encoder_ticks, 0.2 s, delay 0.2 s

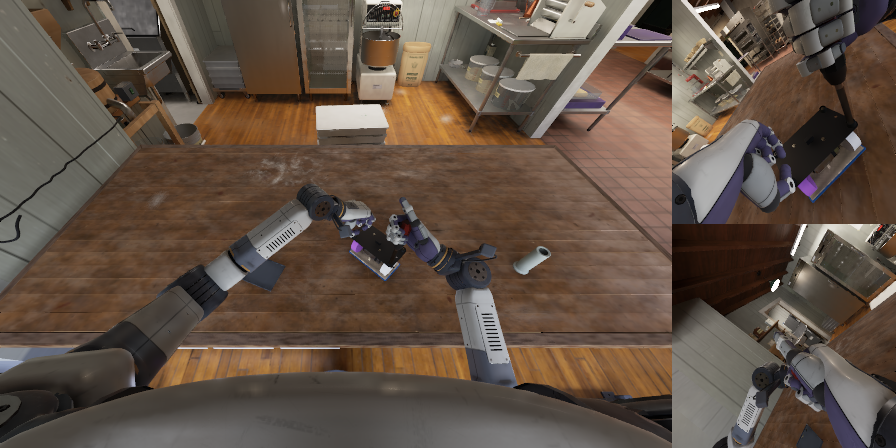R joints -10 12 5 113 110 -56 6, 429 -104 285, -10 98 16, 98 7 16, 0, tips 67 94 80, 22 39 73, 5 33 59, -11 30 56, -28 39 69. L joints 40 14 -52 89 50 -60 -7, 536 -77 131, 0 -16 -99, -51 85 -14, 2, tips 17 -35 107, 18 -60 108, 6 -43 74, -10 -40 66, -21 -39 60. Torso joints 754. Base. Head 0 52. Camera 124 0 698, 61 0 -79, 0 -100 0
1937,2186,2103,3337,3295,1412,2120,0,67,94,80,22,39,73,5,33,59,-11,30,56,-28,39,69,2504,2204,1454,3064,2619,1365,1966,2,17,-35,107,18,-60,108,6,-43,74,-10,-40,66,-21,-39,60,754,0,0,2048,2047,2641

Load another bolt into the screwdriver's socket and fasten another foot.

1935,2180,2103,3330,3302,1410,2117,0,65,96,80,21,40,71,5,35,57,-12,31,54,-28,39,67,2504,2203,1454,3062,2620,1365,1966,2,17,-34,107,18,-60,108,6,-43,75,-11,-40,66,-21,-40,59,753,0,0,2048,2047,2640
